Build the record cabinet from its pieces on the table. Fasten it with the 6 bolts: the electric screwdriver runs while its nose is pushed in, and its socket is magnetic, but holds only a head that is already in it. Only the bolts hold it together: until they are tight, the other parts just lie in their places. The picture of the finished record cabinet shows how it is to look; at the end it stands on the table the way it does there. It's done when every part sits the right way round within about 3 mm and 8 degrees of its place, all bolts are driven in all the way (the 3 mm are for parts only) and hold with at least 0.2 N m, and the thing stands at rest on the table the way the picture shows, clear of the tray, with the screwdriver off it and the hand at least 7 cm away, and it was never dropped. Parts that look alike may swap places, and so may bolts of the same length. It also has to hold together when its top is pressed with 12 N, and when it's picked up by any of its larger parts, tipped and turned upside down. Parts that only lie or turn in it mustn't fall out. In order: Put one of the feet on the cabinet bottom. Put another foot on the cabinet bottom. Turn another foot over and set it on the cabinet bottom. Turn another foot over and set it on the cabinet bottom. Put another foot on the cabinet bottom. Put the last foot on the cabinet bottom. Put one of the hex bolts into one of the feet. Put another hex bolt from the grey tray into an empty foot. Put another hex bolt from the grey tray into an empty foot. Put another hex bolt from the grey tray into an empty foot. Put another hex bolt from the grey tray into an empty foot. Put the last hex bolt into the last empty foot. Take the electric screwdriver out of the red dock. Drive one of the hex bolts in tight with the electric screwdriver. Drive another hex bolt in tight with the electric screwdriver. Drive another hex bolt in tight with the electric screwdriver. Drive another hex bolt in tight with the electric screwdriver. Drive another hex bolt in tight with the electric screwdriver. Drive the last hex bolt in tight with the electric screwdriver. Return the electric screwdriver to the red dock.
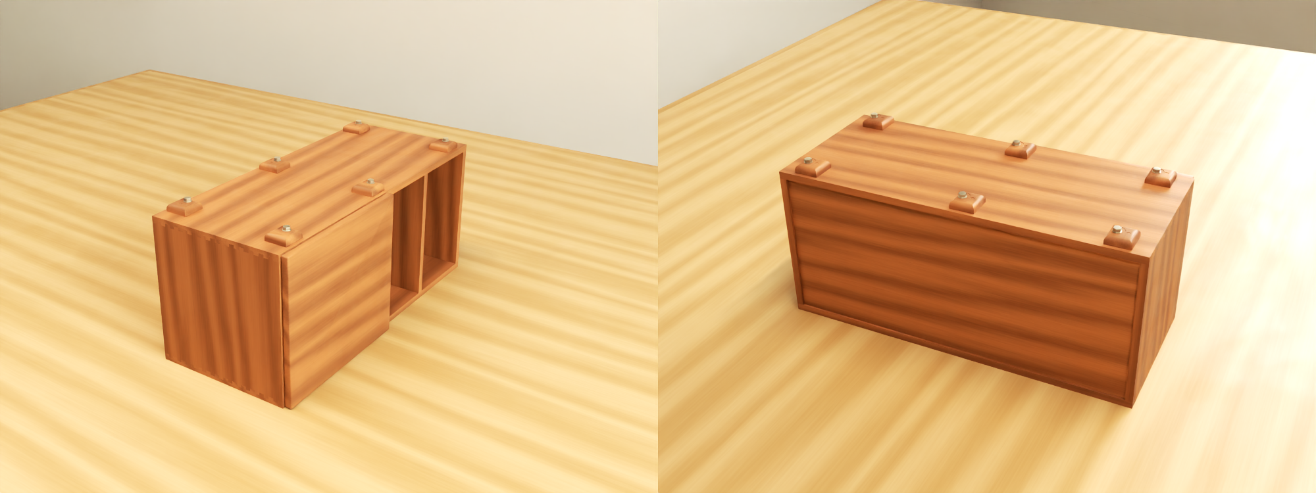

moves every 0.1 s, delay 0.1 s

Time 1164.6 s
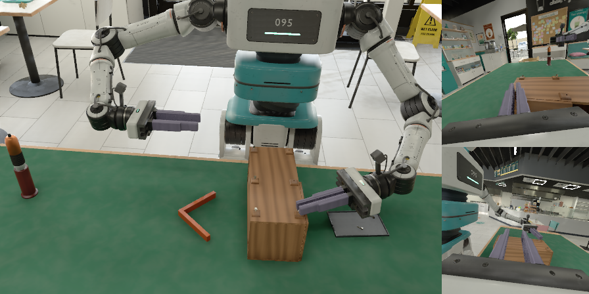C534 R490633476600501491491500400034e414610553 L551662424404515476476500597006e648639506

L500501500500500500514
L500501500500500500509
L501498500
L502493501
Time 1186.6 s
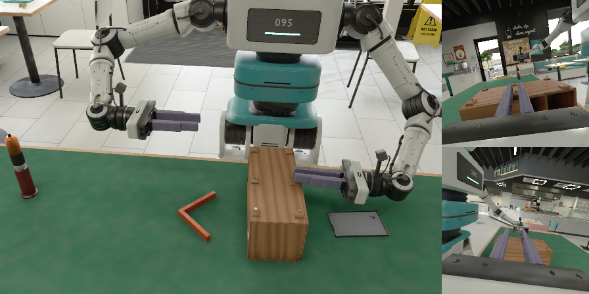C534 R489633476600501491491500400034e414610553 L552660454401495511510502599015e652641511

L510482499507500493515
L516486498514500488500
L521492499520499483500
L525499499523496480500
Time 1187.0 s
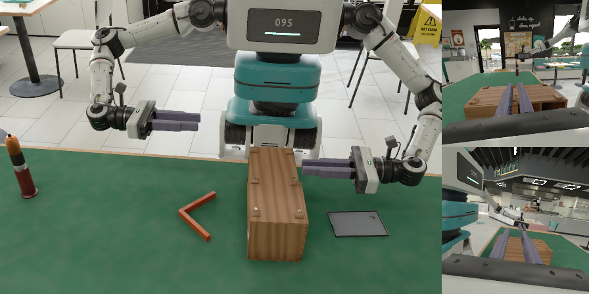C534 R489633476600501491491500400034e414610553 L558654454401507510509485598015e660633511

L528505499524494478500
L528508500525492477500
L528510501525490477500
L528513501524488478500
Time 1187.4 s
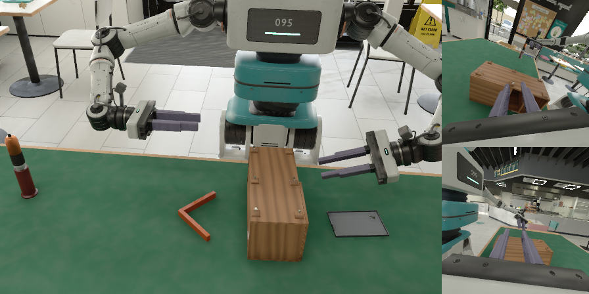C534 R490633476600501491491500400034e414610553 L570656454407536508488450586030e670617511

L528515499523486478500
L527516499521484478500
L528517499520483478500
L528517499519481478500
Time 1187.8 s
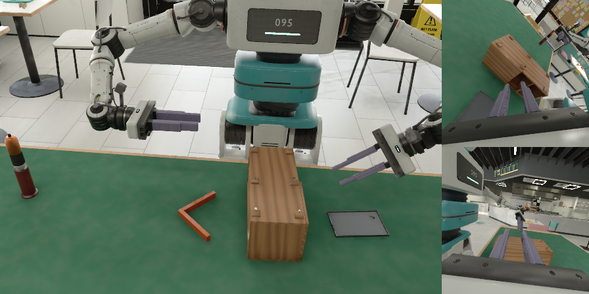C534 R490633476600501491491500400034e414610553 L582662454422562505452435559030e674607512

L527517500518479478500
L526518500516477478500
L526518500514475479500
L526518500511474479500
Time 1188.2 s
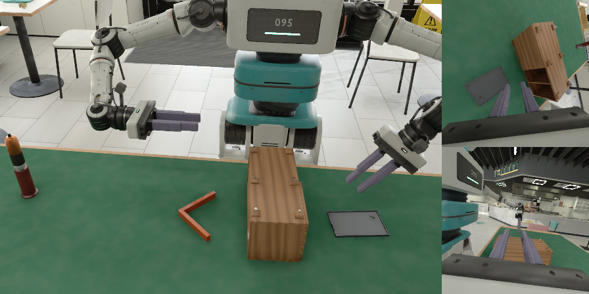C534 R490633476600501491491500400034e414610553 L594669455445583502419446521030e675602511

L525519500510474479500
L523520500508473480500
L522520500506472480500e493498489
L522521500503471480500
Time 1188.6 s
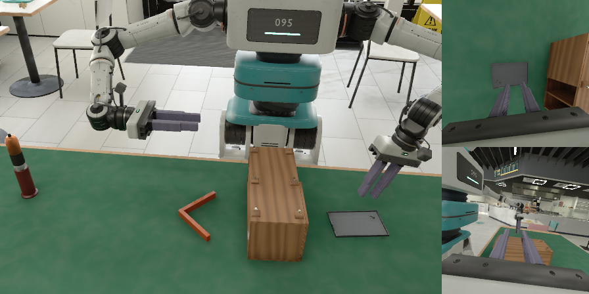C534 R489633476600501491491500400034e414610553 L604678455473596498406473479030e674601509

L521522500501471481500
L518522501499472482500
L515521500498474484500
L510518499497480487500
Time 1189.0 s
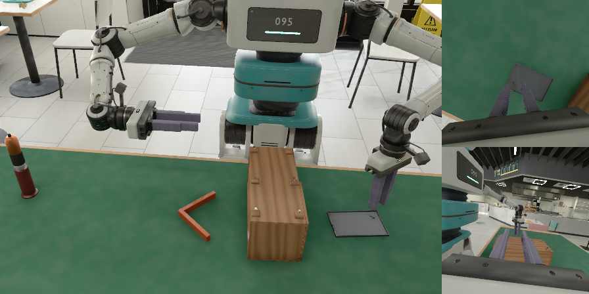C534 R490633476600501491491500400034e415609553 L612687455502600494419498441030e670602503

L505514499497487491500
L502510500499493496500
L501507500500498499500
L500504500
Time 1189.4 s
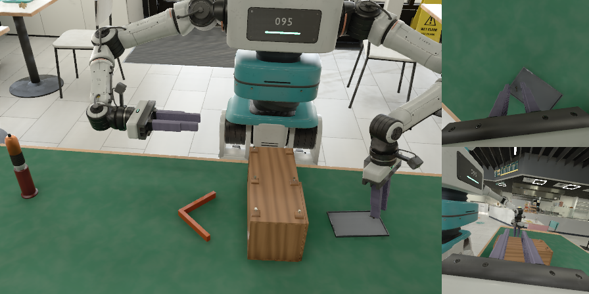C534 R489633476600501491491500400034e415609553 L614693455514599493431504428030e665606499

L500502500
hold
L500500500
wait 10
L500500500500500500480
L500503500
L500507500
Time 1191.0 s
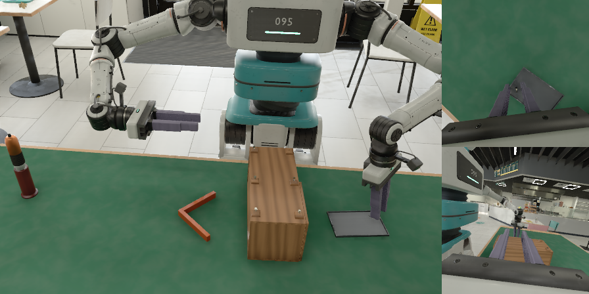C534 R490633476600501491491500400034e415609553 L614693455514599493431504428030e665607499

L500508500
L500506500
L500505500
L500504500
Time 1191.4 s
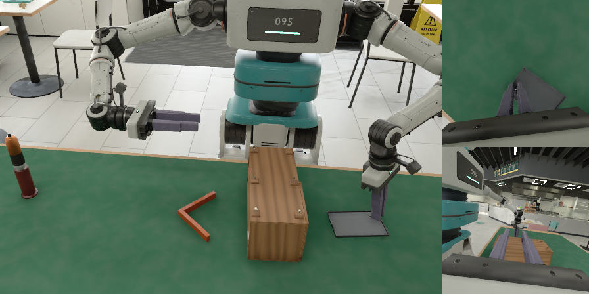C534 R490633476600501491491500400034e415609553 L614696455514599493431504428010e664608499

L500503500
L500502500
L500503500
L500503500e499498497
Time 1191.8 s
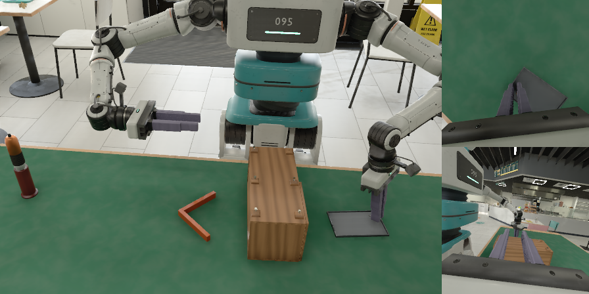C534 R490633476600501491491500400034e415609553 L614698455514599493431504428010e664608498

L500503500
L499502499
L500502500
L500502500500500500490
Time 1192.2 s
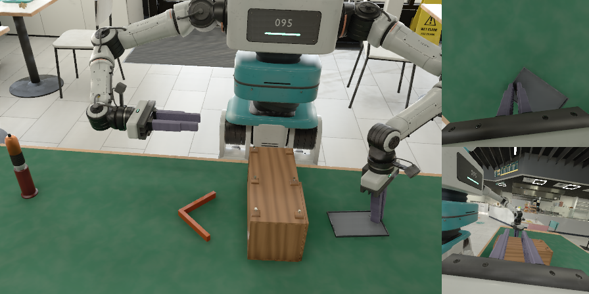C534 R489633476600501491491500400034e414610553 L614699455514599493431504428010e664608498

hold
hold
hold
hold
hold
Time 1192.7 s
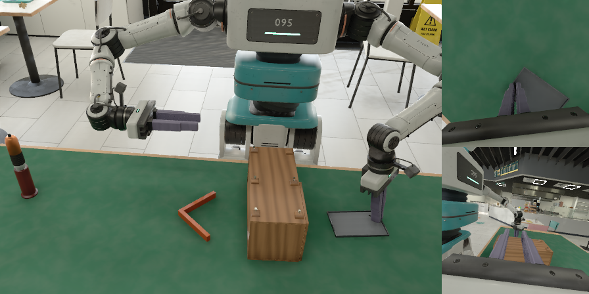C534 R489633476600501491491500400034e414610553 L614699455515599493431505428006e663608498

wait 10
L500499500
L500495499
L499488500500504502500
L497482502502509504500
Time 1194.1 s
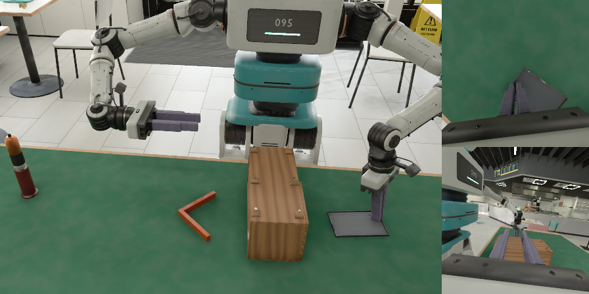C534 R489633476600501491491500400034e414610553 L614697454514599492430504428006e664608498

L492477505504515507500
L486473508505522511500
L482471511504528514500
L479471514502531515500
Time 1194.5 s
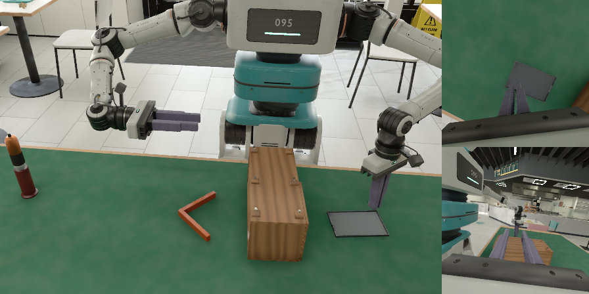C534 R489633476600501491491500400034e414610553 L610687457499600496413497450006e668603501

L476472516500532516500
L474473517499532517500
L473474518497532518500
L472476519495532518500
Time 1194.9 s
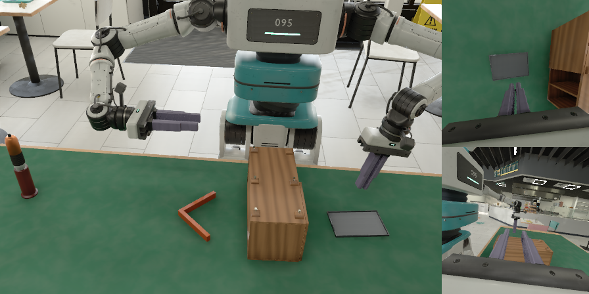C534 R489633476600501491491500400034e414610553 L600674464474597501403474496006e674599508

L472477519493531518500
L471477520491530519500
L470478520489529520500
L469479519487528520500
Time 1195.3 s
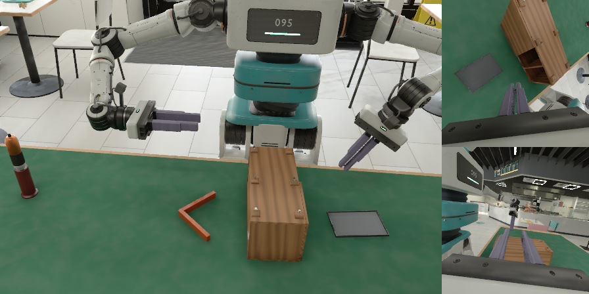C534 R489633476600501491491500400034e414610553 L588664472450586507423452543006e677598514

L469480519485526520500e504499508
L468482519483525521500
L468484519482524521500
L467488519481522521500
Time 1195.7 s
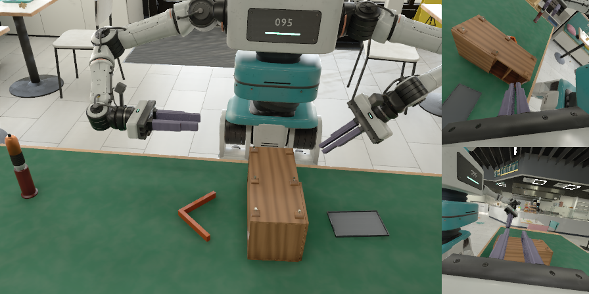C534 R489633476600501491491500400034e414610553 L574656480430570512463450578006e679598517

L468493517479520522500
L470498515478519523500
L476501511477517522500
L483504506478514520500
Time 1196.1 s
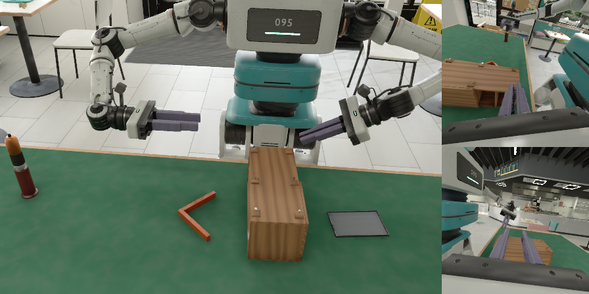C534 R490633476600501491491500400034e414610553 L560654487415549517503473596006e678604518

L489505503482510516500
L492505502487506511500
L496503501492503506500
L499502501
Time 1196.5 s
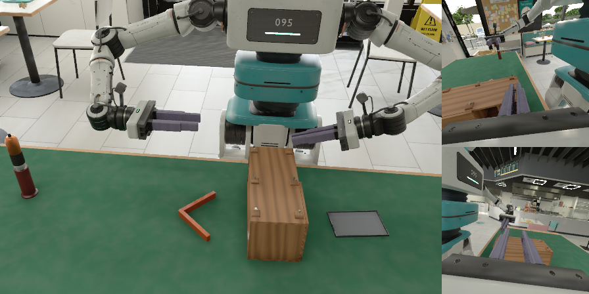C534 R490633476600501491491500400034e414610553 L556656488408534518519499598006e676612519

hold
hold
L500500500
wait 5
L498501500
L494504501
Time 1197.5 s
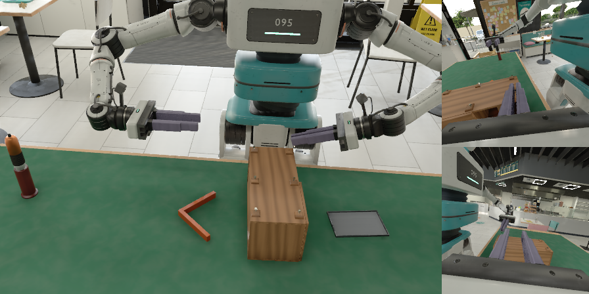C534 R490633476600501491491500400034e414610553 L555657488408534518519500598006e676613519

L492506502
L494506501
L497505501
L499503501
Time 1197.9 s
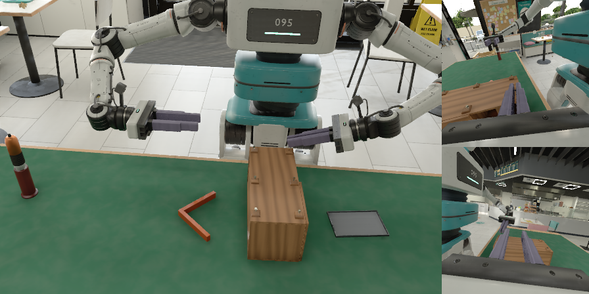C534 R489633476600501491491500400034e414610553 L553659489408534518519500598006e674615518

L500502501
L500502500
L500502500
L500502500
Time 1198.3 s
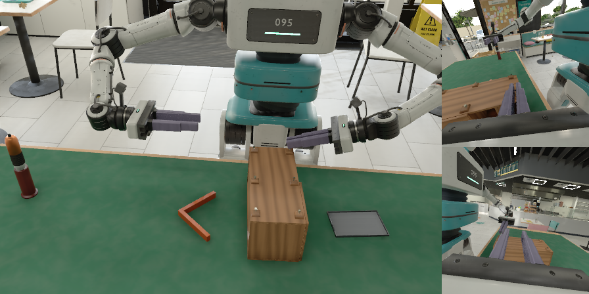C534 R490633476600501491491500400034e414610553 L553660489408534518519500598006e674616518

hold
L499502500
L498502500
hold
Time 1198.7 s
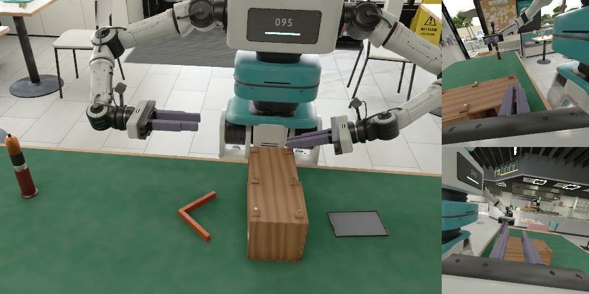C534 R490633476600501491491500400034e414610553 L552660489408534518519500598006e674616518

L499501499500500501500
L499501500501500504500
L500501500501500507500
L500501500502500509500e498510505
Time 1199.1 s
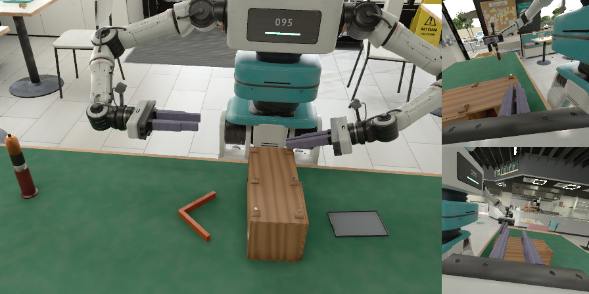C534 R490633476600501491491500400034e414610553 L552661489407532519520500598006e674617518

L501501499502500511500
L501501499502500511500
L501501499502499510500
L501501500501499509500
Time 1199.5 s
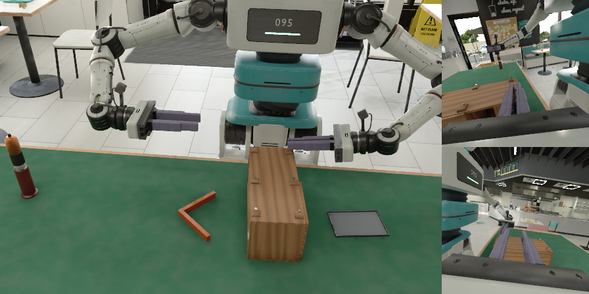C534 R490633476600501491491500400034e414610553 L553661489403516520520500598006e672623521

L501500500501500506500
L501500500501500503500
hold
hold
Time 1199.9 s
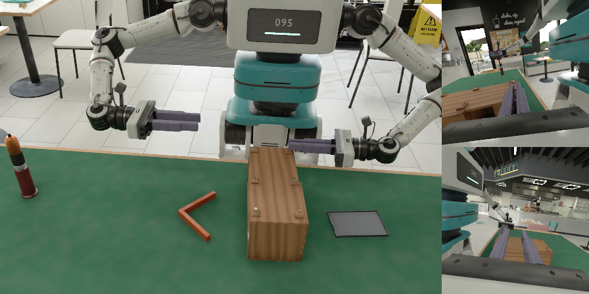C534 R489633476600501491491500400034e414610553 L554661489402507519519501598006e671626522

hold
hold
L500500500500500501500
L501501499500500503500
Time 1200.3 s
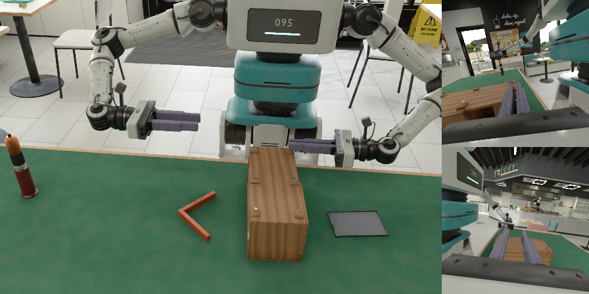C534 R489633476600501491491500400034e414610553 L554661489402507519519500598006e671627523

L501502499501500504500
L501502500501500505500
L500502500
L500501500
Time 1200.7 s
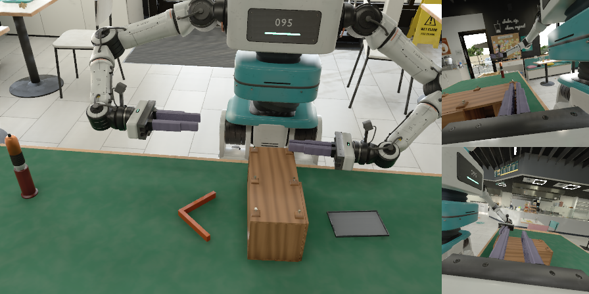C534 R489633476600501491491500400034e414610553 L554662489402501519519501598006e670629523

L500501500500500500500
hold
hold
hold
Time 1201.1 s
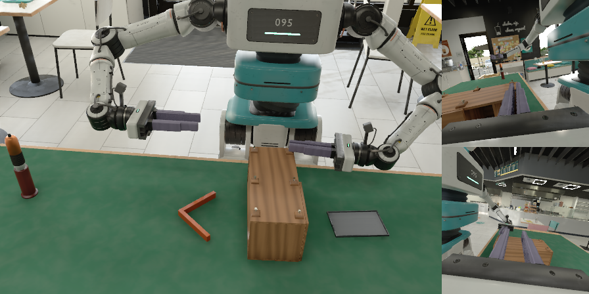C534 R490633476600501491491500400034e414610553 L554662489402500519519501598006e669630523

hold
hold
hold
hold
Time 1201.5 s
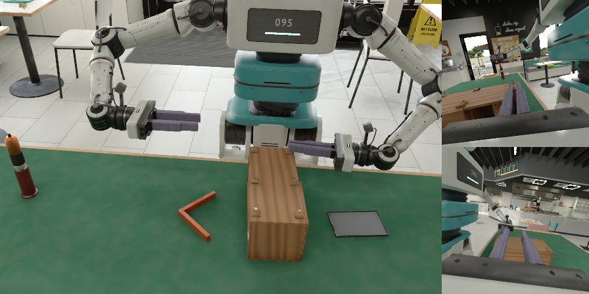C534 R490633476600501491491500400034e414610553 L554662489402500519519501598006e669630523

hold
hold
hold
hold
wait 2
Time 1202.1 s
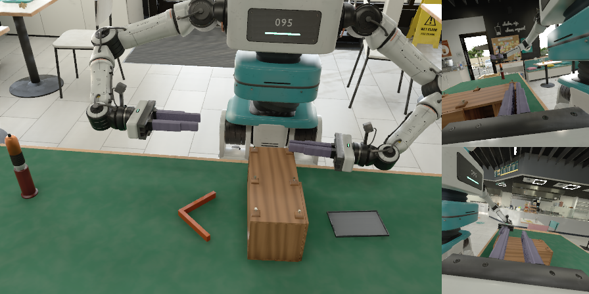C534 R490633476600501491491500400034e414610553 L554662489402500519519501598006e669630523

hold
hold
hold
hold
hold
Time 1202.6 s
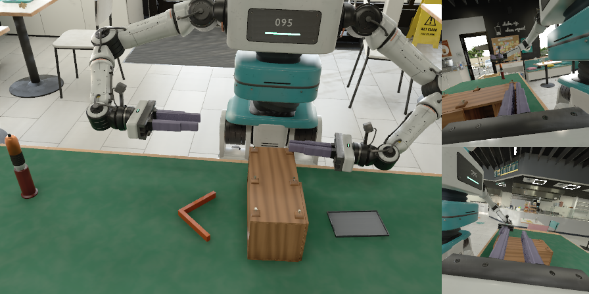C534 R490633476600501491491500400034e414610553 L554662489402500519519501598006e669630523

hold
hold
hold
hold
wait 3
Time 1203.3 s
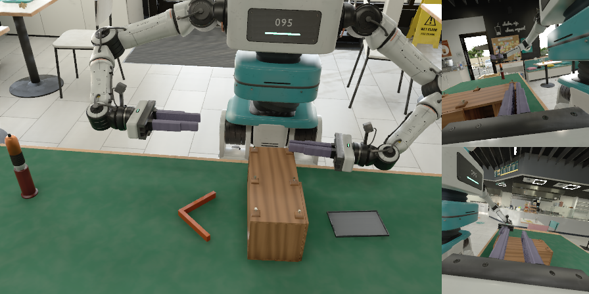C534 R490633476600501491491500400034e414610553 L554662489402500519519501598006e669630523

hold
hold
hold
hold
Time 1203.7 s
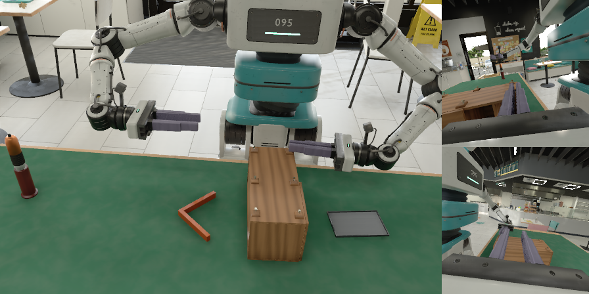C534 R490633476600501491491500400034e414610553 L554662489402500519519501598006e669630523

hold
hold
hold
hold
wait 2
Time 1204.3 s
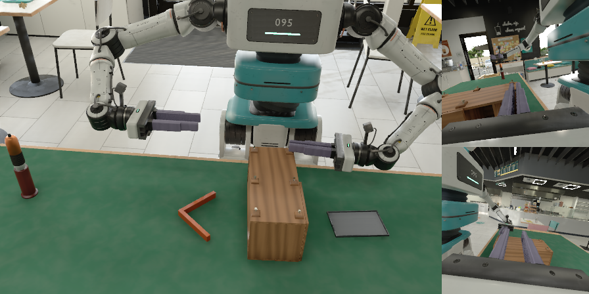C534 R490633476600501491491500400034e414610553 L554662489402500519519501598006e669630523

hold
hold
hold
hold
hold
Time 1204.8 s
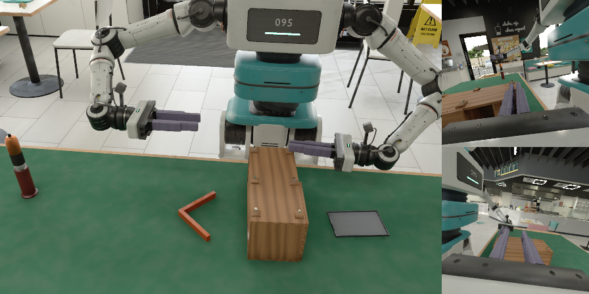C534 R490633476600501491491500400034e414610553 L554662489402500519519501598006e669630523

hold
hold
hold
hold
hold
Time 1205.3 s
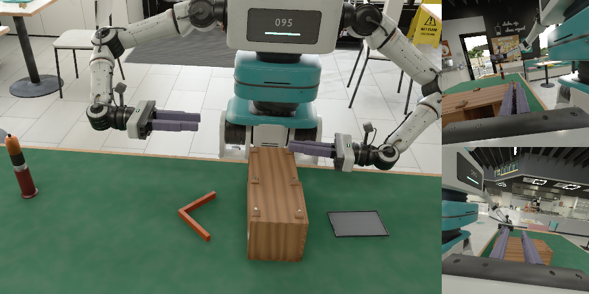C534 R490633476600501491491500400034e414610553 L554662489402500519519501598006e669630523

hold
hold
hold
hold
hold
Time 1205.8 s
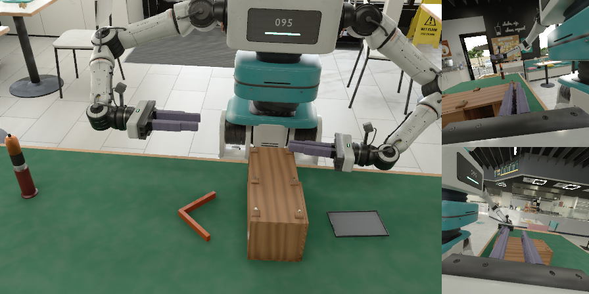C534 R490633476600501491491500400034e414610553 L554662489402500519519501598006e669630523

hold
hold
hold
hold
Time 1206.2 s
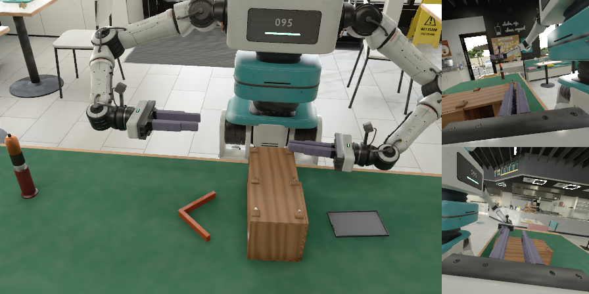C534 R490633476600501491491500400034e414610553 L554662489402500519519501598006e669630523

hold
hold
hold
hold
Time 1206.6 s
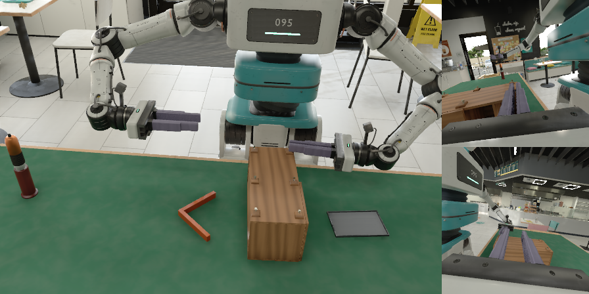C534 R490633476600501491491500400034e414610553 L554662489402500519519501598006e669630523

hold
hold
hold
hold
hold
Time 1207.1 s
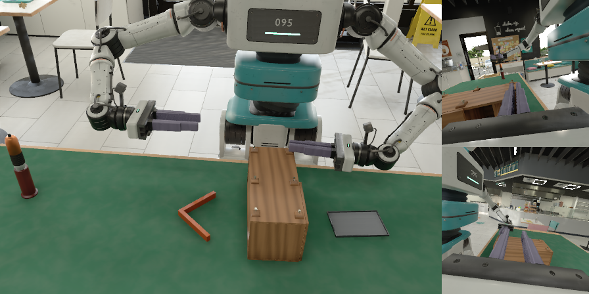C534 R490633476600501491491500400034e414610553 L554662489402500519519501598006e669630523

hold
hold
hold
hold
hold
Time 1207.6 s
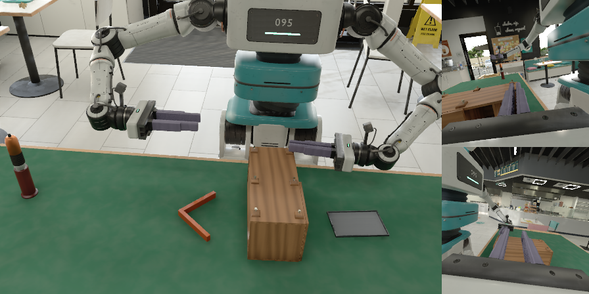C534 R490633476600501491491500400034e414610553 L554662489402500519519501598006e669630523

hold
hold
hold
hold
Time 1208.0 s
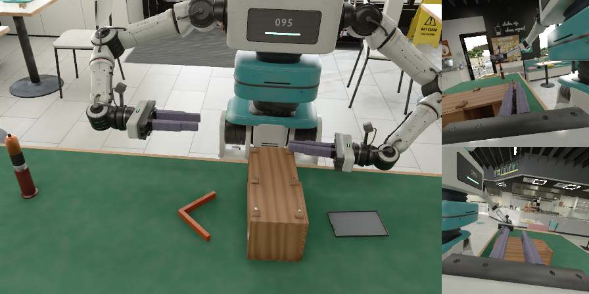C534 R490633476600501491491500400034e414610553 L554662489402500519519501598006e669630523

hold
hold
hold
hold
hold
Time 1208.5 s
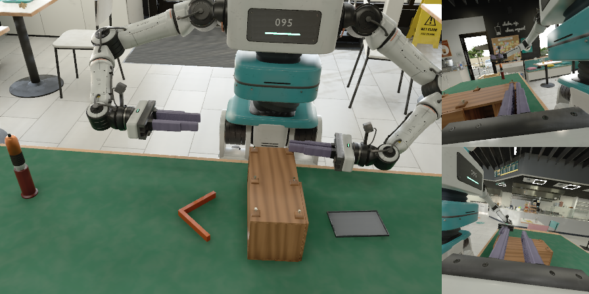C534 R490633476600501491491500400034e414610553 L554662489402500519519501598006e669630523

hold
hold
hold
hold
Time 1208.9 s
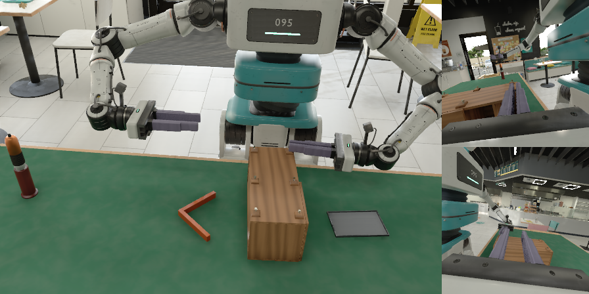C534 R490633476600501491491500400034e414610553 L554662489402500519519501598006e669630523

hold
hold
hold
hold
hold
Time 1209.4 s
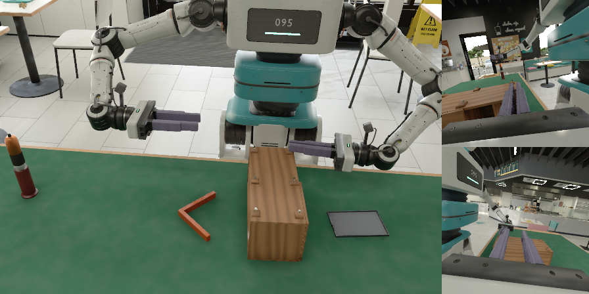C534 R490633476600501491491500400034e414610553 L554662489402500519519501598006e669630523

hold
hold
hold
hold
